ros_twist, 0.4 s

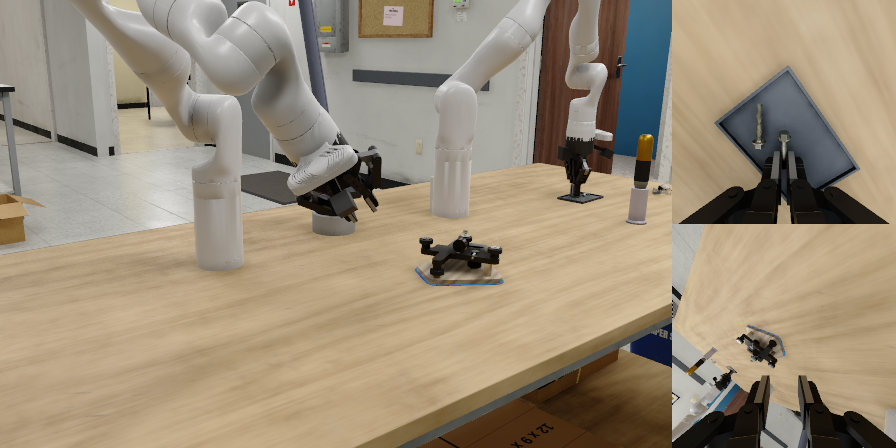R 480 -326 962, -18 69 -70, -56 -66 -50, 26. L 147 743 789, 0 0 -100, 84 -54 0, 4. Camera 1216 -934 1189, -76 59 -26, 61 79 0

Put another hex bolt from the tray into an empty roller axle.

right_twist: {linear: {x: -0.001, y: 0.007, z: 0.000}, angular: {x: -0.01, y: -0.02, z: 0.02}}
right_gripper: {position: 0.022}
left_twist: {linear: {x: 0.000, y: 0.000, z: 0.007}, angular: {x: 0.00, y: 0.00, z: 0.00}}
left_gripper: {position: 0.000}
